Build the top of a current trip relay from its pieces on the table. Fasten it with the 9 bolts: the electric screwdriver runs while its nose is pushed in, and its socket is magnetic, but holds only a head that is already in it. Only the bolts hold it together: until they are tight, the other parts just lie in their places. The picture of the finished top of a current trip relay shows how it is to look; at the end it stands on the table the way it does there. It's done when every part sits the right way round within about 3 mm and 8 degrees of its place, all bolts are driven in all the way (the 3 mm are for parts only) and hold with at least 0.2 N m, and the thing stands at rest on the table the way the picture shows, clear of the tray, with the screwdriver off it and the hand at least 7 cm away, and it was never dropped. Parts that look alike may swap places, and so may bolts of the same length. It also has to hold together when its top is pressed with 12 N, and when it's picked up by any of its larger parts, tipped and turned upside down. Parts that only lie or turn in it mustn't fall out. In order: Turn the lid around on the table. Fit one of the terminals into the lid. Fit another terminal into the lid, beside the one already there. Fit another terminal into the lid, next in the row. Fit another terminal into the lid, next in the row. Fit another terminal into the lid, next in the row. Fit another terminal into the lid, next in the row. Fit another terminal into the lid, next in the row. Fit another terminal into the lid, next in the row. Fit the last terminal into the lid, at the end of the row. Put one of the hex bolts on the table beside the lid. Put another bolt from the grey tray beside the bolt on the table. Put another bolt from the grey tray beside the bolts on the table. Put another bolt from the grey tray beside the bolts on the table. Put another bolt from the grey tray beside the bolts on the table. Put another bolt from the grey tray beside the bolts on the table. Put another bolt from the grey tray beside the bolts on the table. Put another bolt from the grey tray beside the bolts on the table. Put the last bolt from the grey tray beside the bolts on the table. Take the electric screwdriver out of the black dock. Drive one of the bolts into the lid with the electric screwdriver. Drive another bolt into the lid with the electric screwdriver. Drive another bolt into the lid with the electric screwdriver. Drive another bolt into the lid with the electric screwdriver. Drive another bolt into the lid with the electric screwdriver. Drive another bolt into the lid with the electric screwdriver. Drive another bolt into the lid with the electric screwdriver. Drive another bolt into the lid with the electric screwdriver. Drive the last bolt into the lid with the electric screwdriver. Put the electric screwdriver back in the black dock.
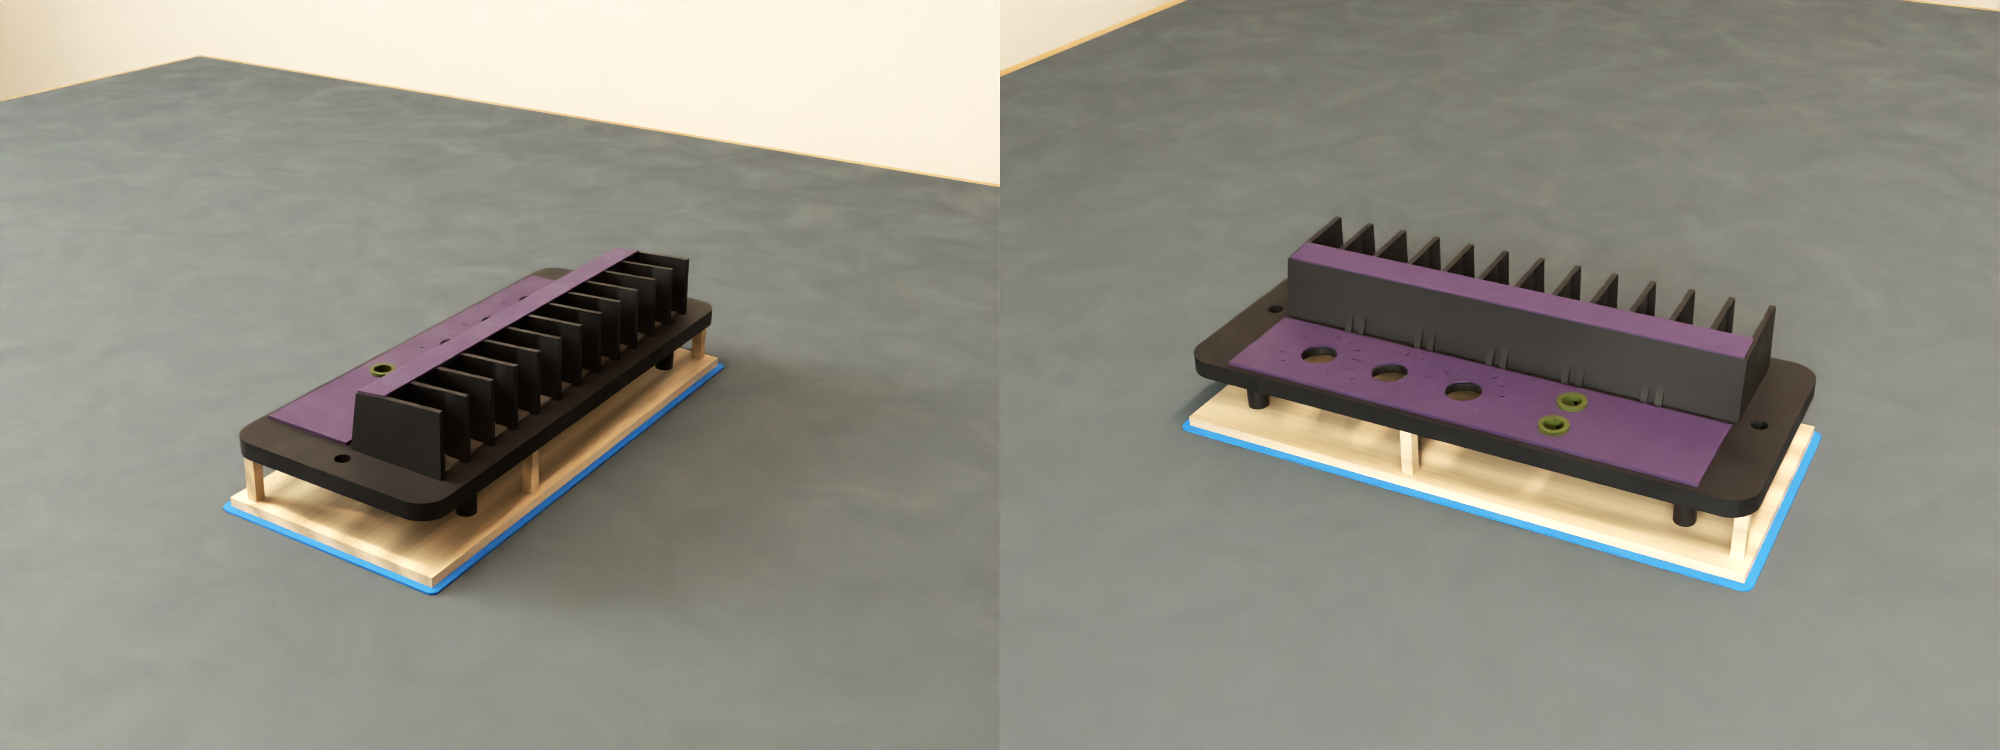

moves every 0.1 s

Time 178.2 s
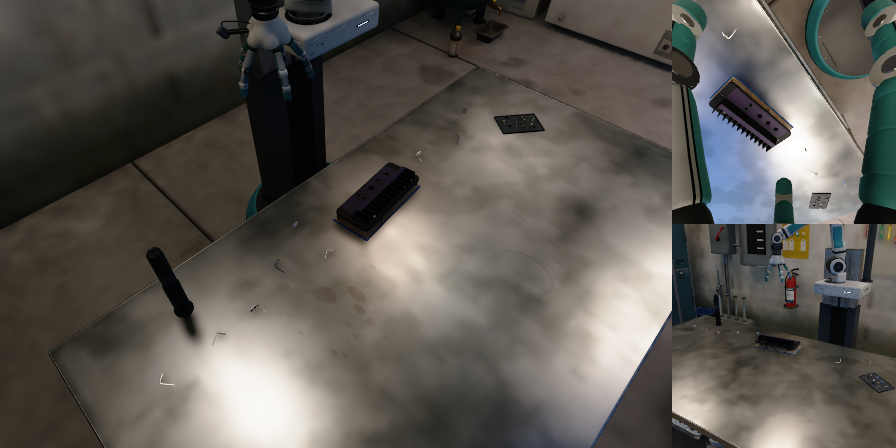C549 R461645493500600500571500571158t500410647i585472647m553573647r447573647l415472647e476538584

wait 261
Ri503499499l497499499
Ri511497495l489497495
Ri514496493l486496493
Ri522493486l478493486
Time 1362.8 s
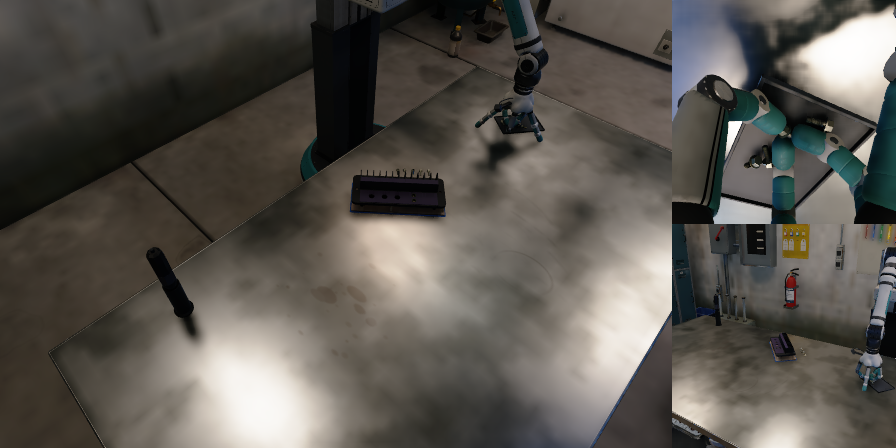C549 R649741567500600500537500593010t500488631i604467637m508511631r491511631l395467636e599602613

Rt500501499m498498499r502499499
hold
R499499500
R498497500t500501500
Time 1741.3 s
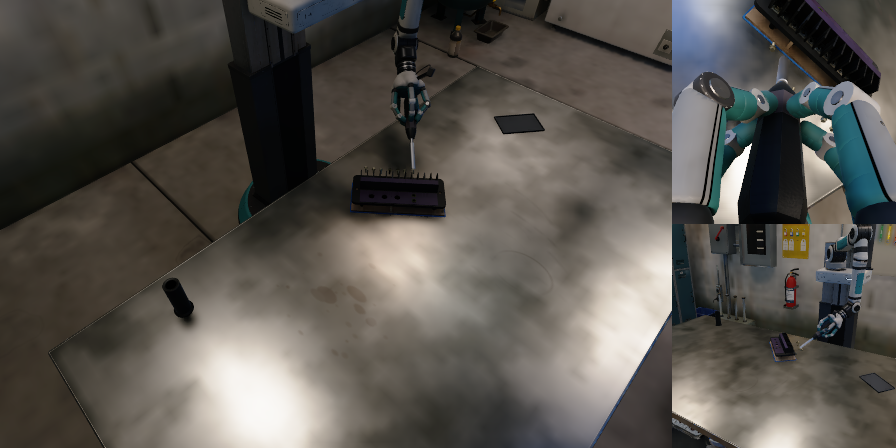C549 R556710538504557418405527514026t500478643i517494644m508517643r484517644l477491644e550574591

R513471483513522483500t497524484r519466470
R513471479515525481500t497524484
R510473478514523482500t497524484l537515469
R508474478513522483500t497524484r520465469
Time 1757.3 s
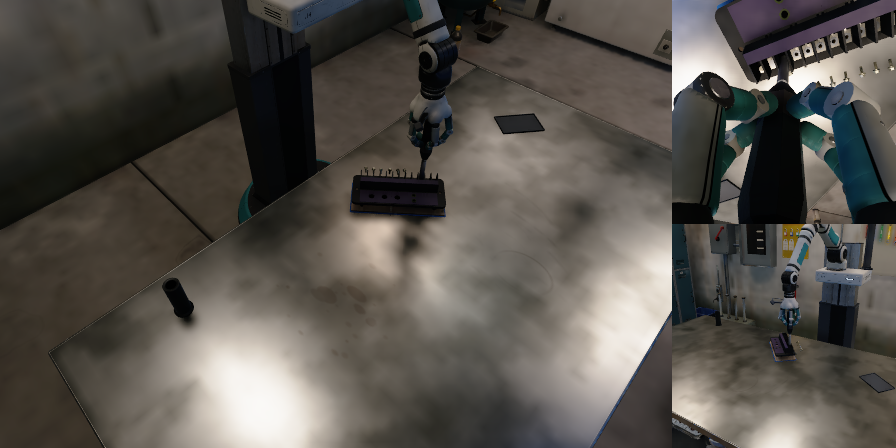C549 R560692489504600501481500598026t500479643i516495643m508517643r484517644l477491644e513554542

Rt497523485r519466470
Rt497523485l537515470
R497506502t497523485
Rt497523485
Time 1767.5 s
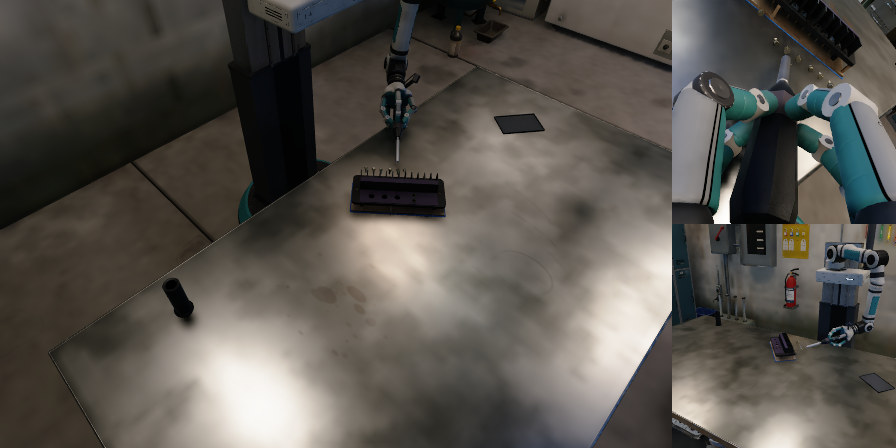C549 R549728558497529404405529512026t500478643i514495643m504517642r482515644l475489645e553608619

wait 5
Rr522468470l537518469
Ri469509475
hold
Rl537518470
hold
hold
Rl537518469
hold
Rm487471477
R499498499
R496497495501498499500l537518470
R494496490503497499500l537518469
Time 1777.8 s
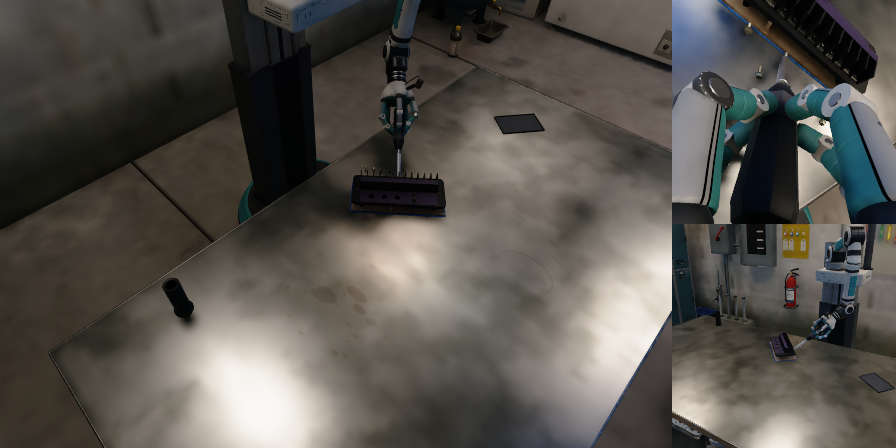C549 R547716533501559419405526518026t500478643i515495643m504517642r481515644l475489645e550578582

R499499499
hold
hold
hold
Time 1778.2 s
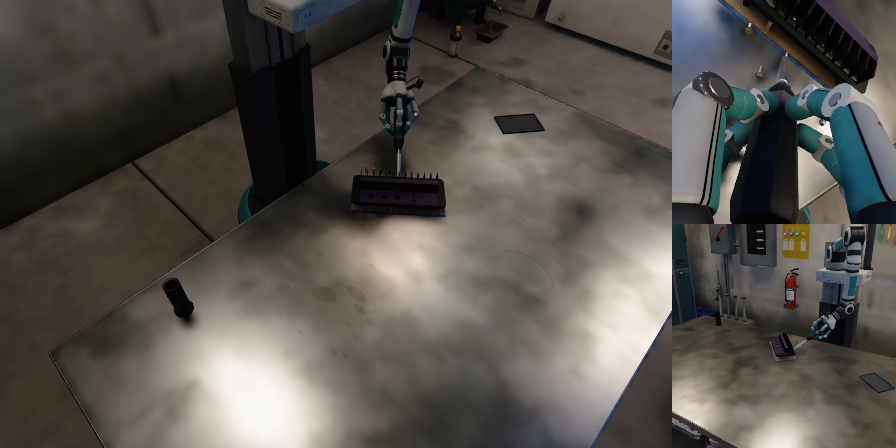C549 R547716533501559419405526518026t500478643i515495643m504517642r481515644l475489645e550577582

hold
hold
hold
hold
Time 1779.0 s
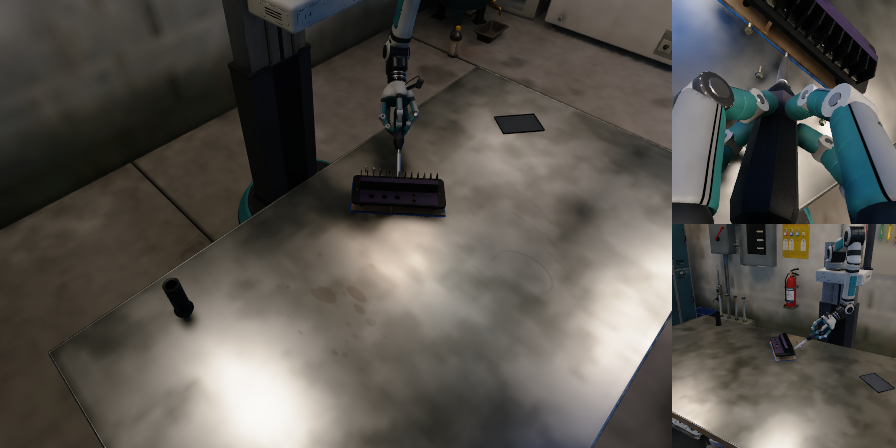C549 R547716533501559419405526518026t500478643i515495643m504517642r481515644l475489645e550577582

hold
hold
Rl537519469
hold
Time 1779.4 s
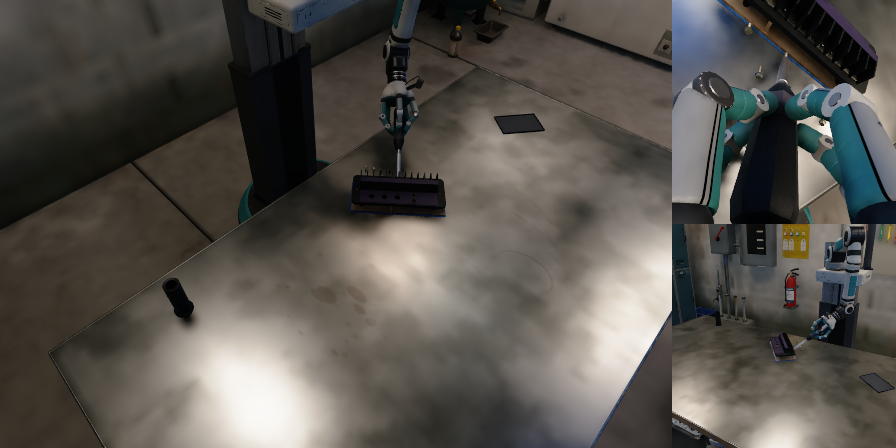C549 R547716533501559419405526518026t500478643i515495643m504517642r481515644l475489645e550577582

hold
hold
hold
hold
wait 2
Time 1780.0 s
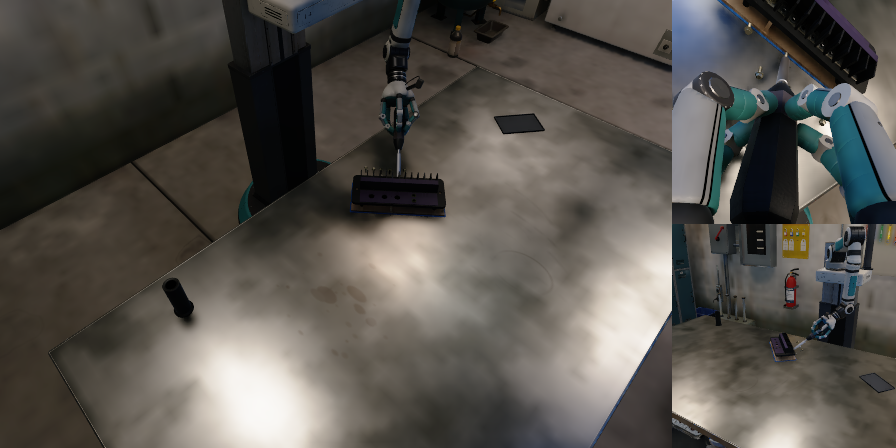C549 R547716533501559419405526518026t500478643i515495643m504517642r481515644l475489645e550577582

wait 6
Rl537518468
hold
hold
R498500499
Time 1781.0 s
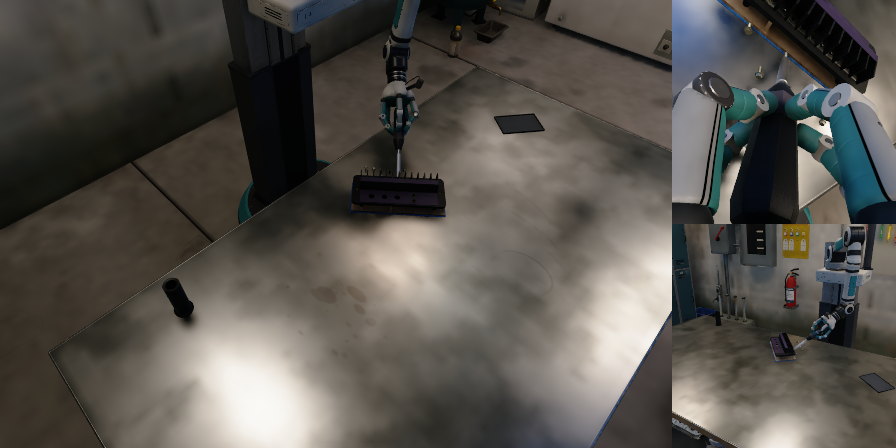C549 R547716533501559419405526518026t500478643i515495643m504517642r481515644l475489645e550577582

R498501500499500499500
R499502503497500499500i472508479
R499504505496500500500
R499507506495500500500
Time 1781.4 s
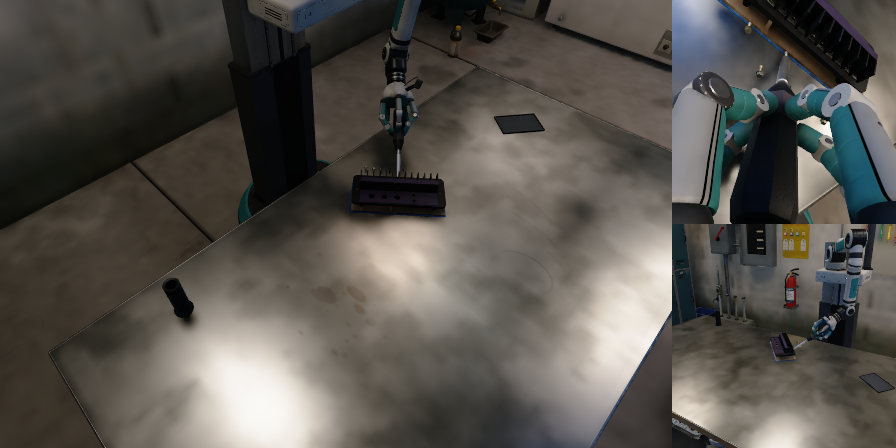C549 R547718534501556417405527517026t500478643i515495643m505517642r481515644l475489645e551580584

R499509507493499500500
R499510507493500500500
R499509507493500500500
R498506504
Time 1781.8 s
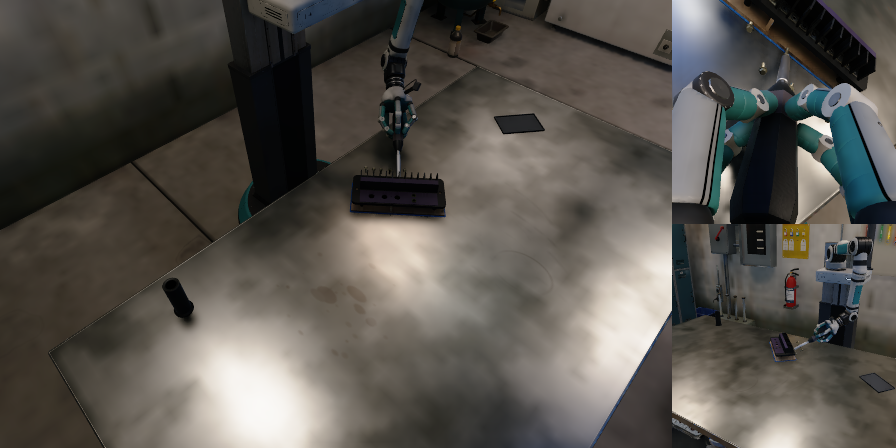C549 R547722536501548412405529514026t500478643i515495643m505517642r481515644l475489645e554590591

R498502502498500500500
R499499500500500500500
R499498498
hold
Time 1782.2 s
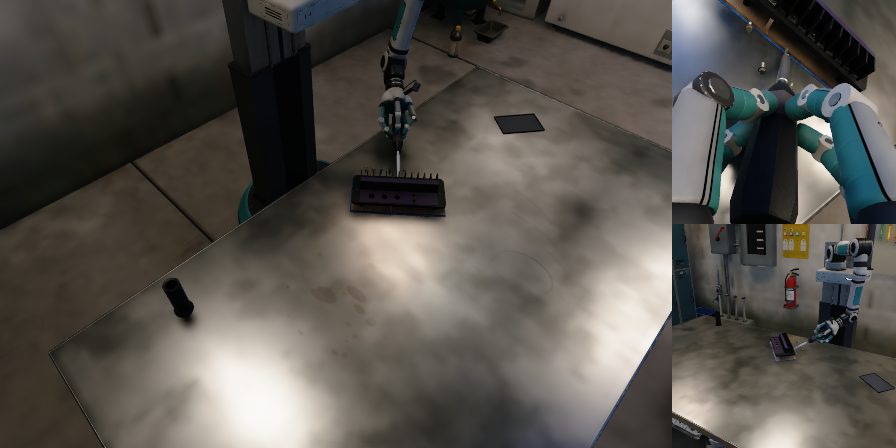C549 R547722536501546411405529514026t500478643i515495643m505517642r481515644l475489645e555592591

R499498498
R500499498i472507479
R499499498
Rt499524484
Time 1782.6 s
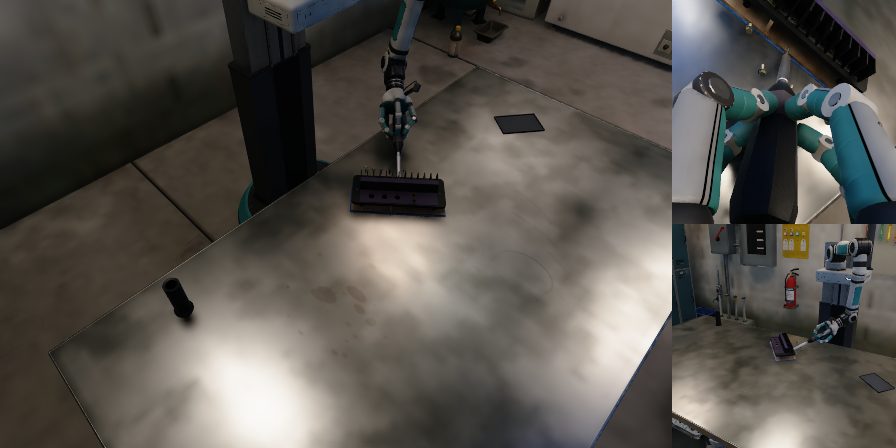C549 R547722535501546411405529514026t500478643i515495643m505517642r481515644l475489645e555592590

R499498499t499524484
R499497499t499524484
R498496499t499524484r520466469
R498496499
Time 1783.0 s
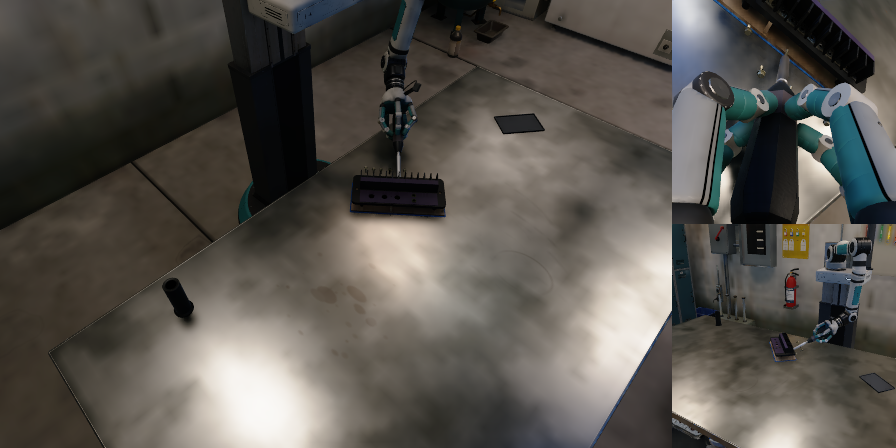C549 R547722535501547412405529514026t500478643i515495643m505517642r481515644l475489645e554591590

R499497499
R499497499
R498497500
R498497500
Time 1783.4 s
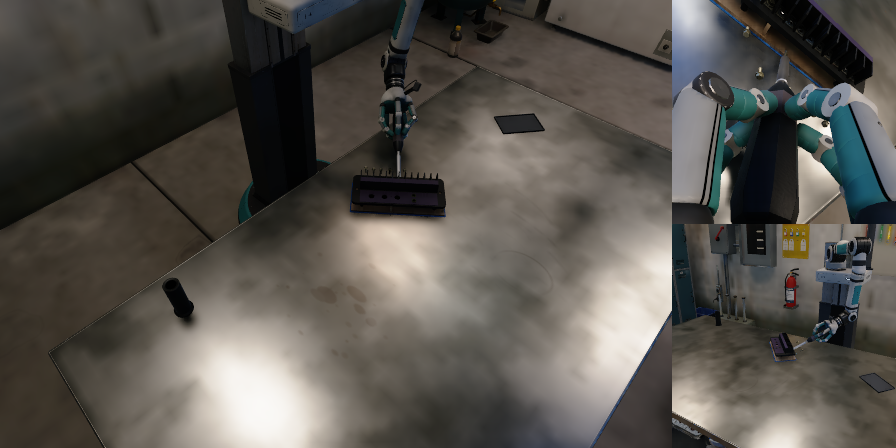C549 R546721535501547412405529514026t500478643i515495643m505517642r481515644l475489645e554590589

R499497499
R499496499
R499496499
R499496499
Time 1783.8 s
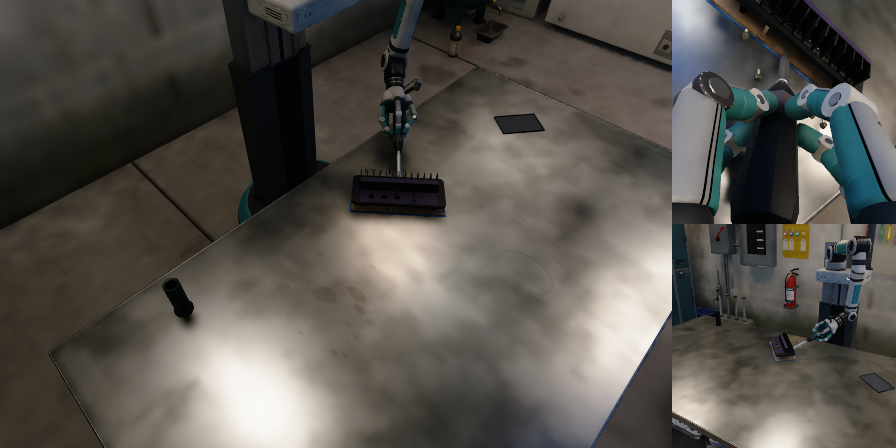C549 R547720534501547412405529514026t500478643i515495643m505517642r481515644l475489645e554589589

R499496499
hold
R499497499t499524484
Rt499524484
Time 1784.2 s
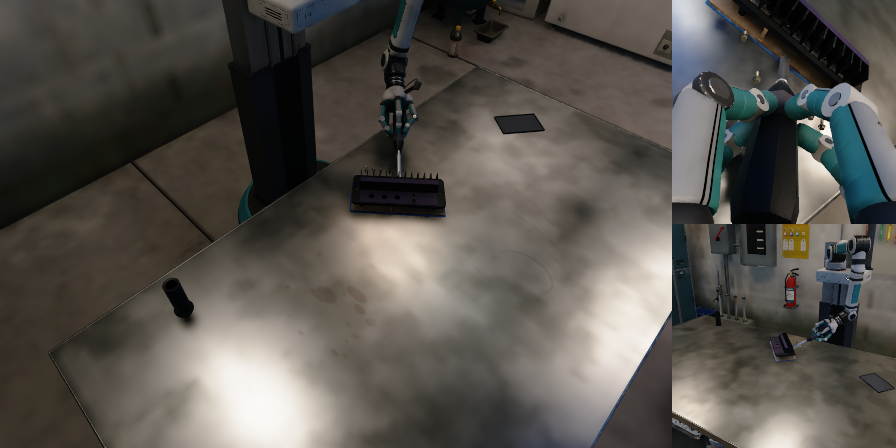C549 R547719534501547412405529514026t500478643i515495643m505517642r481515644l475489645e554589588

Rt499524484
R499498502t499524484
R499498504t499524484
R499497505t499524484
R498496506502500500500t499524484
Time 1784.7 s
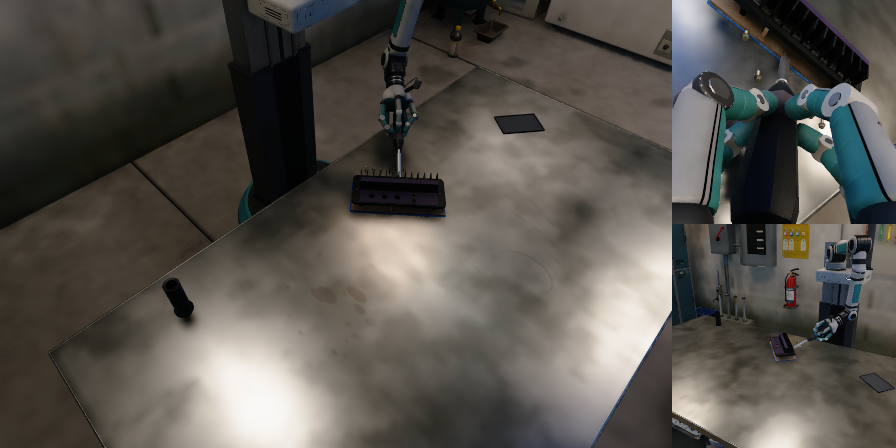C549 R547719535501547412405529514026t500478643i515495643m505517642r481515644l475489645e554588590

R498494507504500500500t499524484i472508480
R498491507506500500500t499524484
R499489506507500499500t499524484
R499490505507500499500t499524484i472508479
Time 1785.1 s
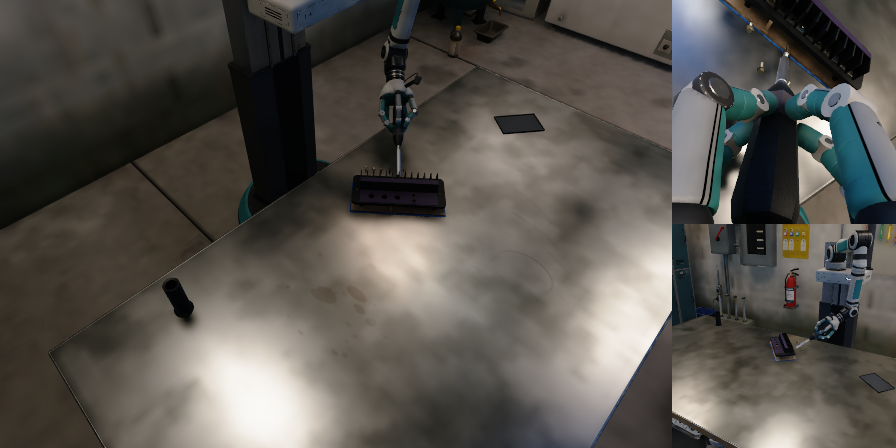C549 R547716538501554416405527516026t500478643i515495643m505517642r481515644l475489645e552581590

R499493505t499524484
R499496506t499524484m489472479
R499498505t499524484
Rt499524484
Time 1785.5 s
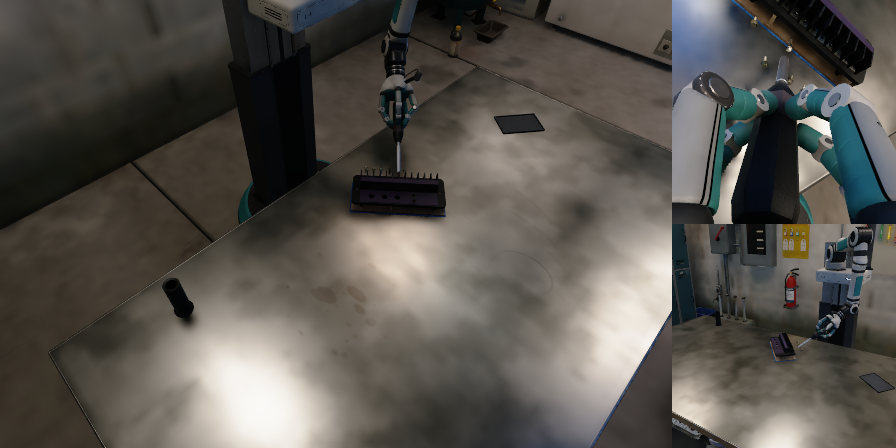C549 R547715540502557418405527517026t500478643i515495643m505517642r481515644l475489645e551578591

Rt499524484
Rt499524484
Rt499524484
Rt499524484
Rt499524484
Rt499524484
Rt499524484
Rt499524484
Rt499524484
Rt499524484
Rt499524484
Rt499524484
Rt499524484
Rt499524484
Rt499524484
Rt499524484
Rt499524484
Rt499524484
Rt499524484
Rt499524484
Rt499524484
Rt499524484
Rt499524484
Rt499524484l538518468
Rt499524484
Rt499524484
Rt499524484
Rt499524484
Rt499524484
Rt499524484
Rt499524484
Rt499524484
Rt499524484
Rt499524484
Rt499524484
Rt499524484
Rt499524484
Rt499524484
Rt499524484
Rt499524484
Rt499524484
Rt499524484
R499500504499501500500t499524484
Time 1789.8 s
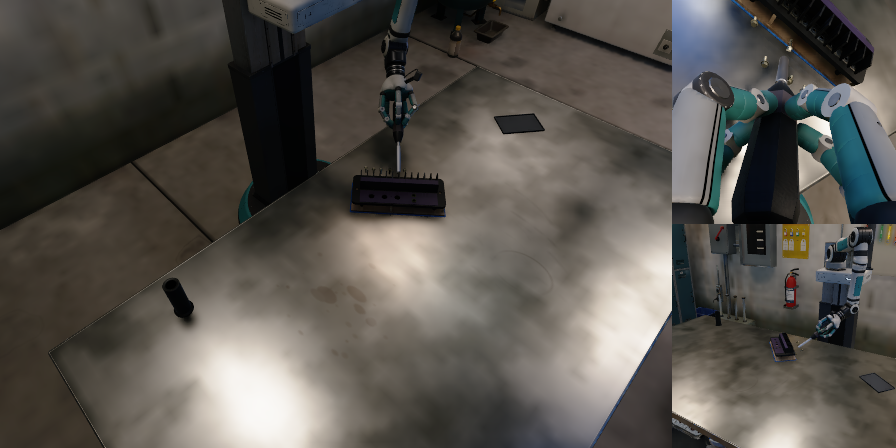C549 R547715540502557418405527517026t500478643i515495643m505517642r481515644l475489645e551578591

R498503512497501500500t499524484
R498506523492502501500t499524484
R497510535487504501500t499524484
R496514540485505501500t499524484
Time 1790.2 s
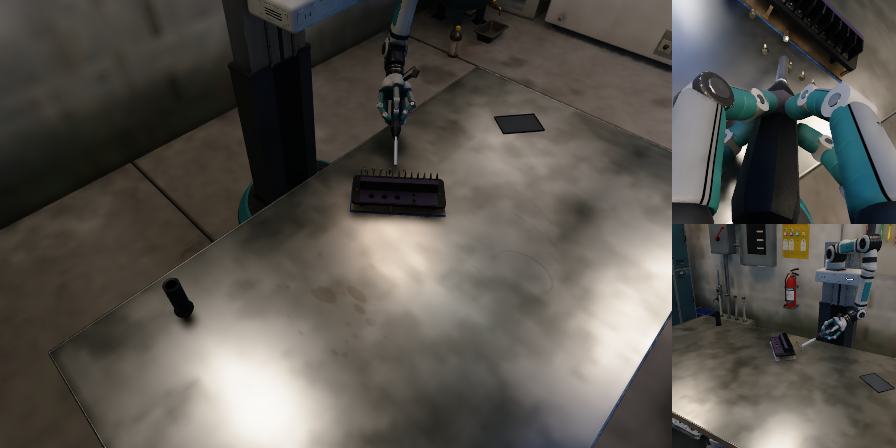C549 R546718549498547412406528517026t500478643i515495643m505517642r481515644l475489645e553587605

R497517535486505501500t499524484
R498517523490504501500t499524484
R498515509494502501500t499524484
R498511500t499524484
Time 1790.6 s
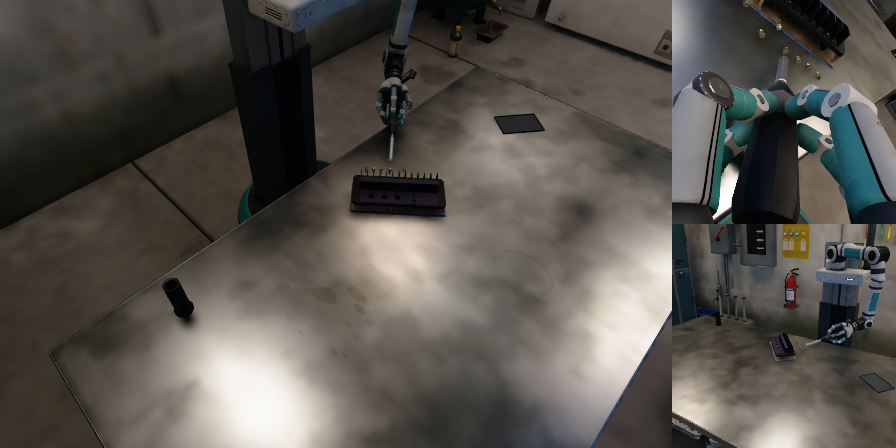C549 R545725559492532406406530518026t500478643i515495643m505517642r481515644l475489645e553602619

R499505497t499524484
R499501497t499524484
Rt499524484
R499499500t499524484
Rt499524484
Rt499524484
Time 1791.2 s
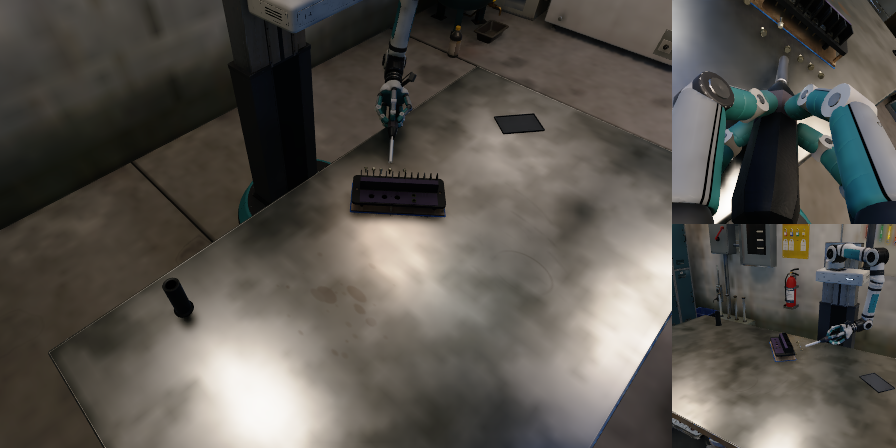C549 R545726558493532406406530518026t500478643i515495643m505517642r481515644l475489645e553605618

Rt499524484
Rt499524484
Rt499524484
Rt499524484
Rt499524484
Rt499524484
Rt499524484
Rt499524484
Rt499524484
Rt499524484
Rt499524484
Rt499524484
Rt499524484
Rt499524484
Rt499524484
Rt499524484
Rt499524484
Rt499524484
Rt499524484m489473478
Rt499524484r521466469
Rt499524485
Rt499524485
Rt499524484
Rt499524484m489473479
Rt499524484
Rt499524484
Rt499524484
Rt499524484
Rt499524484
Rt499524484
Rt499524484
Rt499524484m490473479
Rt499524484
R498498497t499524484
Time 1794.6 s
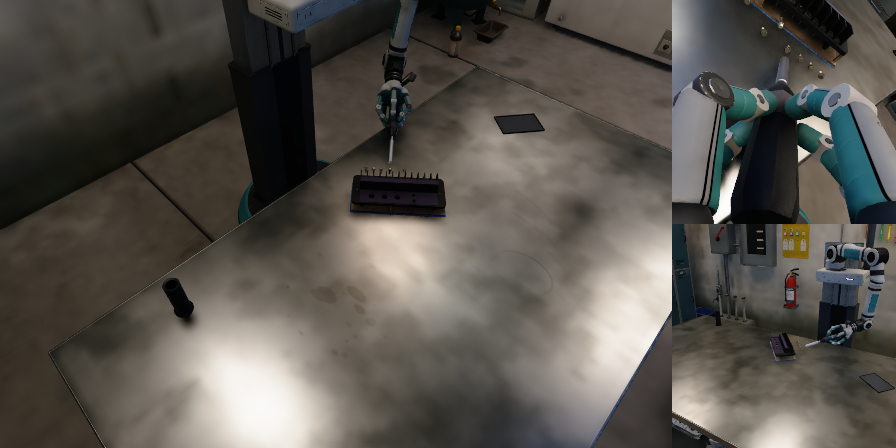C549 R545726558493532406406530518026t500478643i515495643m505516642r482515644l475489645e553604618

R498498493t499524484
R497499489t499524484
R497499487t499524484
R497499488t499524484
